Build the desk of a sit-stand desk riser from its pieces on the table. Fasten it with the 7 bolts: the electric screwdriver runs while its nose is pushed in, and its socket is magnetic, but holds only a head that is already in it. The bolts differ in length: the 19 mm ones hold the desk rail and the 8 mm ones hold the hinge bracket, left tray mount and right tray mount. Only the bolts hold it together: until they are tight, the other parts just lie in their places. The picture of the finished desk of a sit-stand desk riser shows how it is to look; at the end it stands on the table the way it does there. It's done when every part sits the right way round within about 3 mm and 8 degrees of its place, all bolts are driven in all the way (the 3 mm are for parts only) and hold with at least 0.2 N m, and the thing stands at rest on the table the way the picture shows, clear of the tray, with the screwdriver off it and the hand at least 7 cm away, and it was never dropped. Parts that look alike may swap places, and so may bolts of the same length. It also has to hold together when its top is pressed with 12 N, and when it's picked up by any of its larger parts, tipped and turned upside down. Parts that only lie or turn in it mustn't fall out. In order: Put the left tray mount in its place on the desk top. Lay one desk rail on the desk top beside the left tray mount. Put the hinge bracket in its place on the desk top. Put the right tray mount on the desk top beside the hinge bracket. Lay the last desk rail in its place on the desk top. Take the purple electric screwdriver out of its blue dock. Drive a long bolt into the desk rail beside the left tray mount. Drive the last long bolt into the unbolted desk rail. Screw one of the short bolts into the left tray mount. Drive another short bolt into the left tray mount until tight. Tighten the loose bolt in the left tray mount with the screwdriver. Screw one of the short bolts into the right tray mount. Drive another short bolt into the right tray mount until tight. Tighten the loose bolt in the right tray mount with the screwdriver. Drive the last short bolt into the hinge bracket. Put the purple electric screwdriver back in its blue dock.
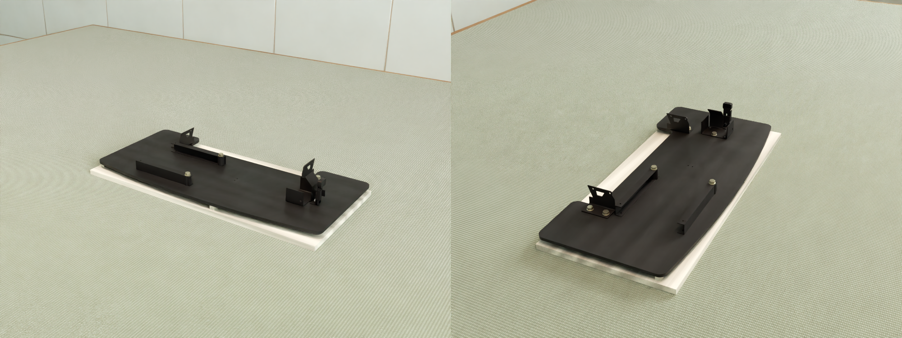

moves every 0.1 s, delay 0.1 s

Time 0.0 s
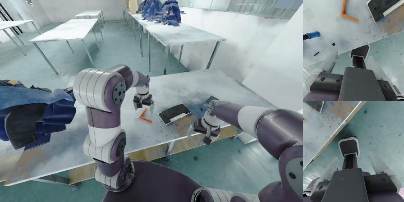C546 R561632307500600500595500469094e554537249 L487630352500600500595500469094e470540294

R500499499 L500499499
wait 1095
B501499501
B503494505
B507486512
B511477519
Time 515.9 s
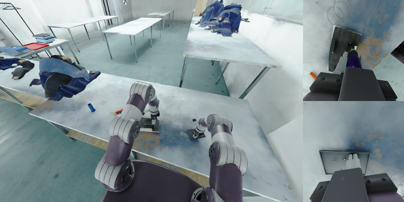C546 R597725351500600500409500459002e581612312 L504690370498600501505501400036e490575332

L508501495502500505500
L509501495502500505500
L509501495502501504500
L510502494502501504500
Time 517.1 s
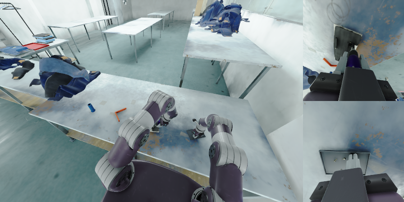C546 R597725351500600500409500459002e581612312 L514692364463591520501521402036e510583322

L502497497501500502500
hold
hold
L500498499
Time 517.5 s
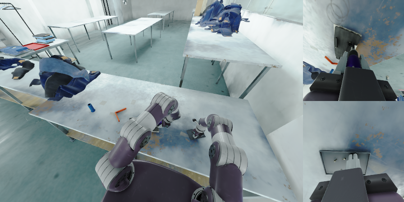C546 R597725351500600500409500459002e581612312 L516692363461590520500522403037e511583322

hold
hold
hold
hold
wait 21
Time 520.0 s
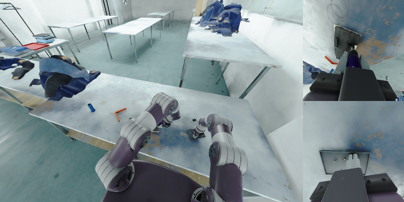C546 R597725351500600500409500459002e581612312 L516692363461590520500522403037e511583321

hold
hold
hold
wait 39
R499498499 L499496499
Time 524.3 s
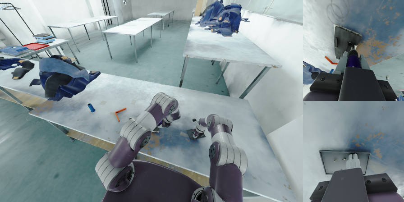C546 R597725351500600500409500459002e581612312 L516692363461590520500522403037e511583321

R499493499 L500490499
R500488499 L500483500500500498500
R500485499 L496482503498500494500
R499487499 L490484508495500491500
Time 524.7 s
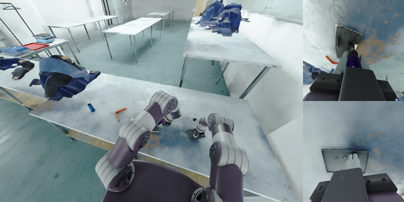C546 R597721351500600500409500459002e581608312 L515687364464591520501521402037e508578321

R498492500 L485485513493500487500
L482486516492500485500
L481486516492500484500
L482488516492500485500
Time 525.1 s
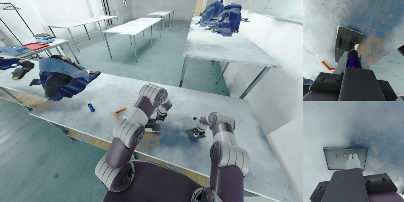C546 R597720351500600500409500459002e581607311 L509682370484598509504509401037e496572326

L485490513493500487500
L489494509495500490500
L494502506497500494500
L497508502
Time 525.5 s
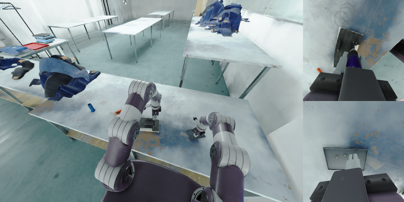C546 R597719351500600500409500459002e581607312 L505680375499600500505500400037e487571330

L498506499500500499500
hold
hold
hold
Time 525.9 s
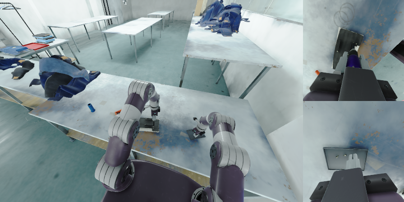C546 R597720351500600500409500459002e581607311 L504682375500600500505500400037e487572331

L500498499
R500499499
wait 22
L498501499
L496506499
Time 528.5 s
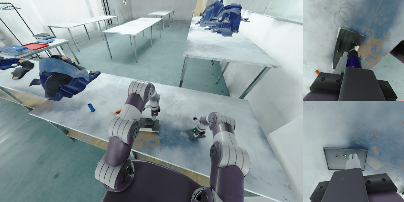C546 R597720351500600500409500459002e581607311 L504682375500600500505500400037e487573331

L495509499
L497510499
L499509499
L500506499
